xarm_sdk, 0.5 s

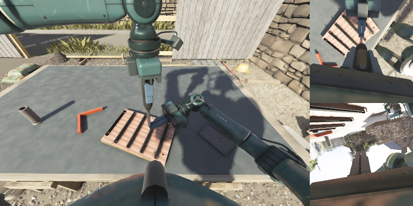R 385 12 133, -41 89 -22, -91 -42 0, 2. L 382 21 292, -1 -1 -100, -97 -25 1, 30. Base. Head 0 43. Camera 112 0 510, 73 0 -68, 0 -100 0
right.set_servo_cartesian([385.0, 12.1, 132.7, 179.2, 77.5, -65.9])
right.set_gripper_position(12)
left.set_servo_cartesian([381.6, 21.3, 291.7, 179.6, -0.3, -75.6])
left.set_gripper_position(230)
base.move(0.0, 0.0, 0.0)
head.move(0.1, 42.9)

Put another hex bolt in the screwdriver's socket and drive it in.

right.set_servo_cartesian([384.9, 12.0, 133.8, 179.3, 77.8, -65.8])
right.set_gripper_position(0)
left.set_servo_cartesian([380.5, 21.1, 290.6, 180.0, -0.4, -97.2])
left.set_gripper_position(0)
head.move(0.0, 42.9)
